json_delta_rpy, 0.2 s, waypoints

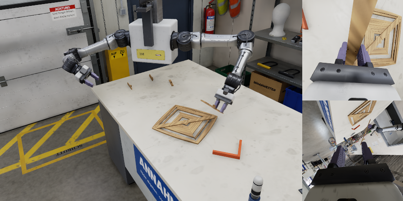R 510 -205 262, -1 85 -52, -89 23 39, 46. L 417 518 127, 56 -31 -77, -33 -93 14, 30. Base. Camera 1634 618 896, -80 -33 -51, -35 94 -6

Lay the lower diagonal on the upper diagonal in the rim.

{"right": {"position": {"x": -42.7, "y": -24.3, "z": -27.5}, "rotation": {"roll": 17.6, "pitch": 42.5, "yaw": -9.3}}, "left": {"position": {"x": 45.6, "y": -122.7, "z": 29.3}, "rotation": {"roll": 18.4, "pitch": -21.4, "yaw": -25.5}, "grip": 0.02}, "base": {"forward": 0.2, "left": -0.2, "turn_left": 0.0}}
